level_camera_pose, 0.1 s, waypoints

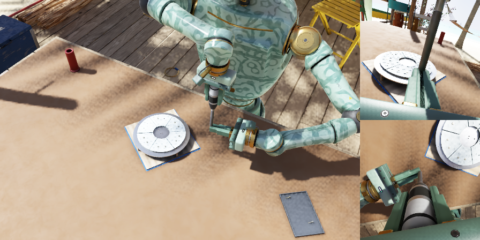R 109 717 730, 1 100 0, -87 1 50, 33. L 119 860 726, -92 8 38, 38 -1 93, 3. Base. Camera 976, 0 75 66, 100 0 0
R527679433501600500413501550033 L530715432408508538538499593003 B500500500

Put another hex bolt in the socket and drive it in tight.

R527680433500600500413501550023 L530715432408508537537499593005 B500501500
